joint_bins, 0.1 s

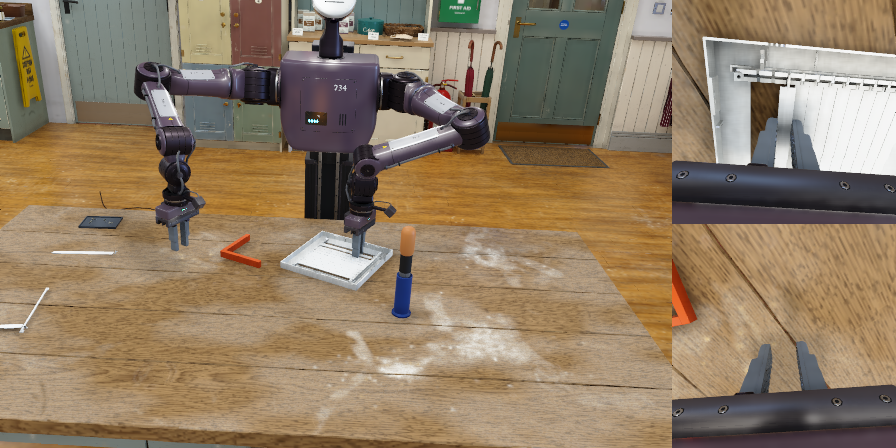R joints 107 64 -123 98 -71 5 -117, 464 -370 87, 0 0 -100, 86 -50 0, 26. L joints 85 36 -113 123 -68 -19 58, 329 106 21, 4 -3 -100, 90 -44 5, 14. Torso joints 689. Base. Camera 1958 81 862, -91 -2 -42, -4 100 4

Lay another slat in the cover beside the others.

128 128 128 128 128 128 128 59 128 128 128 127 128 128 128 67 128 128 128 128
